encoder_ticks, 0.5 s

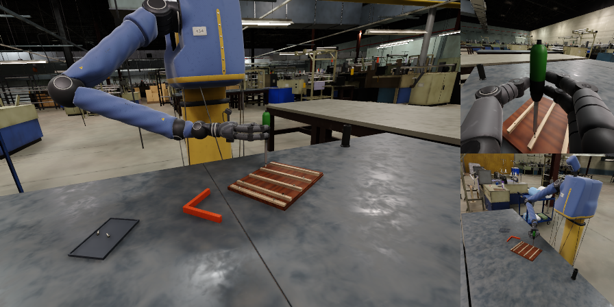R joints 41 46 -100 115 30 1 132, 588 78 186, 49 87 -1, 87 -49 -2, 23, tips 0 -23 176, 15 22 177, -15 23 177. Torso joints 848. Base. Camera 1343 -292 374, -91 27 -31, 30 95 -6
2517,2569,913,3361,2386,2062,3554,23,0,-23,176,15,22,177,-15,23,177,848,0,0,2048

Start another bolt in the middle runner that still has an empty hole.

2514,2565,915,3352,2387,2068,3554,8,0,0,167,15,1,169,-15,5,171,848,0,0,2048
